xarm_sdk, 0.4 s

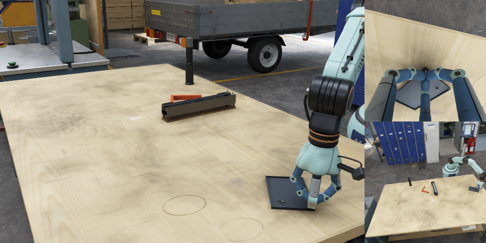R 570 279 16, 2 -5 -100, 95 -31 3, 0, tips 0 -8 132, 7 4 132, -7 4 131. Base. Camera 1168 827 489, -42 -84 -34, -89 45 -1
arm.set_servo_cartesian([570.2, 278.8, 16.1, 178.2, 2.2, 71.7])
arm.set_gripper_position(0)
arm.move_thumb(0.0, -7.8, 132.0)
arm.move_index(7.0, 4.3, 132.1)
arm.move_middle(-6.5, 3.7, 131.2)
base.move(0.0, 0.0, 0.0)

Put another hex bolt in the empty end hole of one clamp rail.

arm.set_servo_cartesian([569.7, 281.2, 17.0, 179.8, -0.3, 71.7])
arm.move_thumb(0.0, -6.1, 131.0)
arm.move_index(4.4, 3.0, 130.2)
arm.move_middle(-4.7, 2.8, 130.7)
base.move(0.0, 0.1, 0.0)
